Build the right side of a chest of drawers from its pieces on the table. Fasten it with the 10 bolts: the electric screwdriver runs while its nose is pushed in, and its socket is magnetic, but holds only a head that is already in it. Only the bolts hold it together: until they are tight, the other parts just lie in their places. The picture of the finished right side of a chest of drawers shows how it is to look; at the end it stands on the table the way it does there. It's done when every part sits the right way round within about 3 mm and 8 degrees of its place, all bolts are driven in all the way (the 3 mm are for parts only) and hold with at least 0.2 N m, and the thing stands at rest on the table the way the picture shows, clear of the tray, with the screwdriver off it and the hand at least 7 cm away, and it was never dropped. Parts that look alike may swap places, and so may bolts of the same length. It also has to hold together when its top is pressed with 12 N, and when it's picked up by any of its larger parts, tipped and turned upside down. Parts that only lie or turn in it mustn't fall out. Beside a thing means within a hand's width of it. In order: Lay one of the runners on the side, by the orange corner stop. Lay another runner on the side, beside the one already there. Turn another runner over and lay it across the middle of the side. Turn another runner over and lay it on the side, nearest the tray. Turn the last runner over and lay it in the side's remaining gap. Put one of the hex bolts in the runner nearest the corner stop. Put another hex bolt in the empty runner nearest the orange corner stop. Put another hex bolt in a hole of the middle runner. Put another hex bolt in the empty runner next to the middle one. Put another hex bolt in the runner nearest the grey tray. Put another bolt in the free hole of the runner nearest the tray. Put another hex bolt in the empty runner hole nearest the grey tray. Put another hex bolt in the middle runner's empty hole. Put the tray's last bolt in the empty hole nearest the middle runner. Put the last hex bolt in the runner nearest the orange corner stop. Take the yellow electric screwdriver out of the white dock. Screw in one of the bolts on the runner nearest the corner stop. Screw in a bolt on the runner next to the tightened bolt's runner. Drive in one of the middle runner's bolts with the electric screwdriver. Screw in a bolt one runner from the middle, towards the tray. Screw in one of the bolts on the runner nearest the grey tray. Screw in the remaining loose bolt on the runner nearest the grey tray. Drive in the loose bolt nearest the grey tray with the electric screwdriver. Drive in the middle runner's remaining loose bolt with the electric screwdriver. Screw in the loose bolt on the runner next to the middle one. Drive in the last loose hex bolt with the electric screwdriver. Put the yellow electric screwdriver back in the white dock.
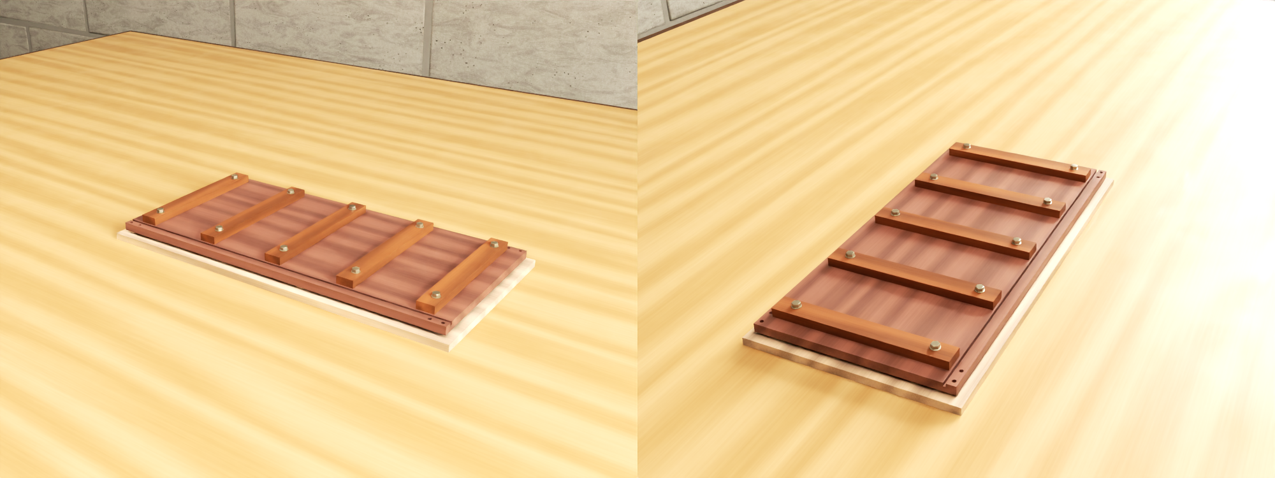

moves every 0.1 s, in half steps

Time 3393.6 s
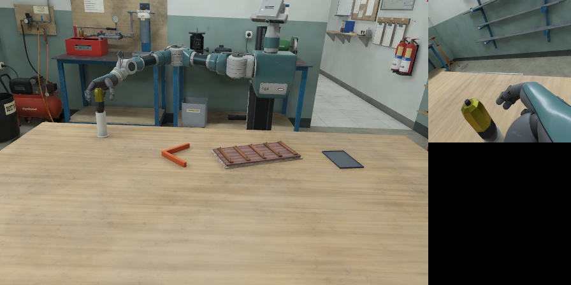C522 R384589582516557420402501481071t515504624i524590625m506590625r490540566l479539560e453557690

R514500473500512500500
R510498475500512500500
R510498475500510500500
R508498475500510500500
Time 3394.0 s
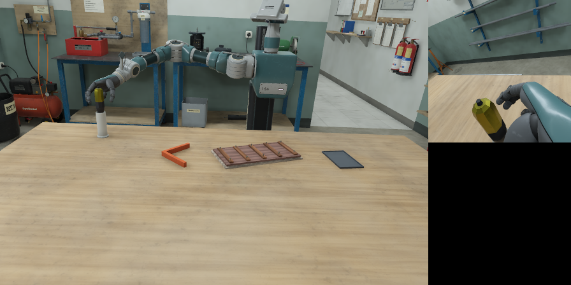C522 R385589577510558419401501489071t515504624i524590625m506590625r490540566l479539560e452551687

R509498477500508500500
R507500478500508500500
R507498478498508500500
R505498478498506500500
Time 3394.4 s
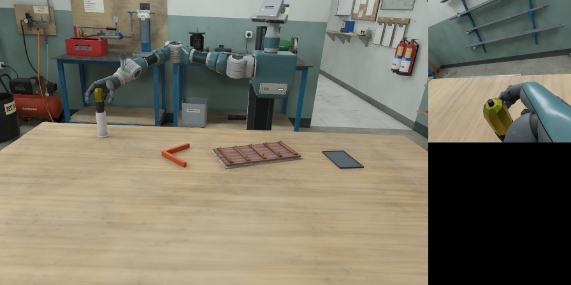C522 R386589572505557418400501494071t515504624i524590625m506590625r490540566l479539560e451552684

R505496478500504500500
R503496484
hold
hold
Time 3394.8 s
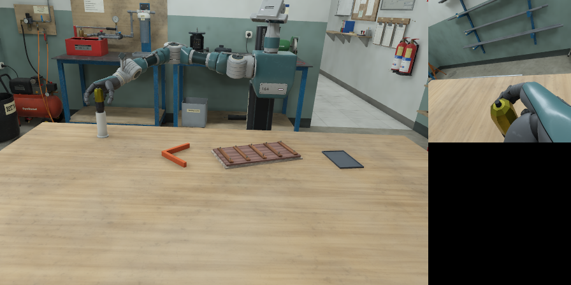C522 R386589569504557418400501496071t515504624i524590625m506590625r490540566l479539560e450553682

hold
hold
Rr499500501
hold
hold
hold
hold
hold
Rr501500500
hold
hold
hold
hold
hold
hold
hold
Rr499500500
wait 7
Rr501500501
hold
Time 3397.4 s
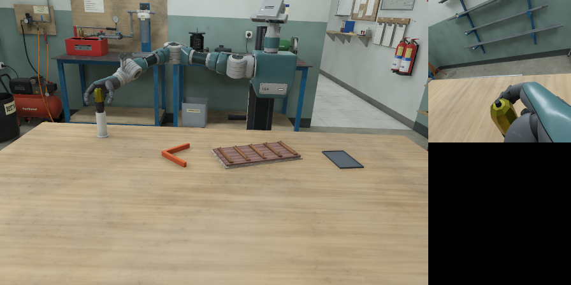C522 R386589569504557418400501496072t515503624i524590625m506590625r490540566l479539560e450553682

hold
hold
hold
hold
Rr499500500
hold
hold
Rr500501499
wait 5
Rr500499500
hold
hold
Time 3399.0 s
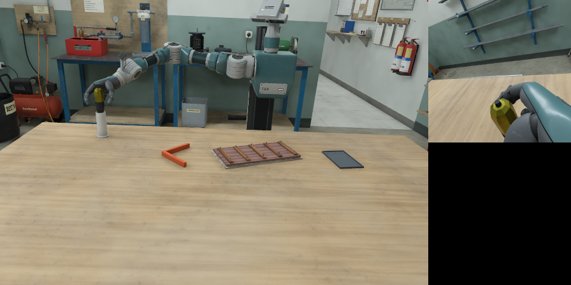C522 R386589569504557418400501496072t515503624i524590625m506590625r490540566l479539560e450553682

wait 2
Rr500500501
R502500500
R500502500500502500500
R498504500
hold
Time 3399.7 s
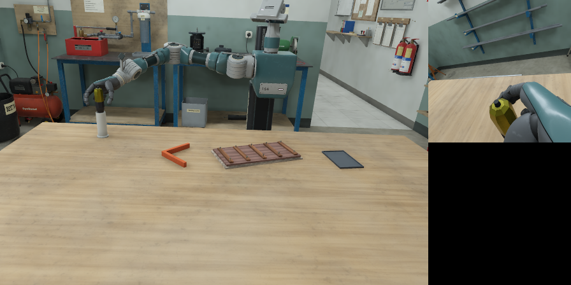C522 R385589569503557418400501497072t515503624i524590625m506590625r490540566l479539560e450553681

hold
Rt500503500i500498500m500498500
Rt500506500i500495500m500495500
hold
